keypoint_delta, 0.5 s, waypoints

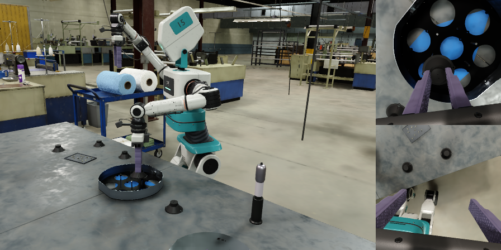R -409 147 1817, 0 100 0, -34 0 94, 128. L -201 542 1230, -1 100 -1, -7 1 100, 30. Base. Camera 1409, 1 27 96, 100 -3 0

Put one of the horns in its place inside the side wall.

R500500500 L520520476481499484523499514 B500500500
